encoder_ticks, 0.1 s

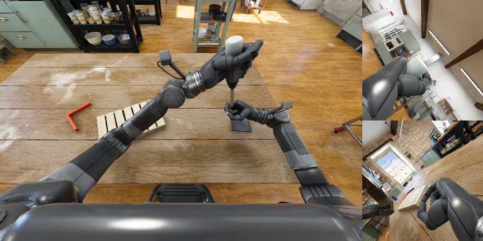R joints 12 41 -8 92 130 -70 -4, 402 -192 894, -40 91 -8, 90 41 11, 0, tips 18 41 106, 19 54 107, 6 45 63, -10 43 56, -22 42 51. L joints 48 8 -50 113 80 -15 64, 350 -175 1177, -49 -80 35, -87 43 -24, 0, tips 35 -63 103, 20 -36 71, 6 -34 71, -9 -30 66, -22 -28 65. Torso joints 248. Base. Head 0 53. Camera 105 -2 1322, 53 0 -85, 0 -100 0
2185,2513,1959,3094,3528,1250,2003,0,18,41,106,19,54,107,6,45,63,-10,43,56,-22,42,51,2589,2134,1481,3334,2958,1878,2774,0,35,-63,103,20,-36,71,6,-34,71,-9,-30,66,-22,-28,65,248,0,0,2048,2049,2655

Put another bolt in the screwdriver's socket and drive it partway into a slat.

2098,2496,1994,3164,3563,1319,2050,0,19,46,103,19,49,104,6,45,63,-10,43,56,-22,42,51,2591,2134,1482,3333,2955,1875,2777,0,34,-65,102,22,-45,55,6,-44,55,-11,-44,54,-23,-40,46,248,0,0,2048,2049,2655
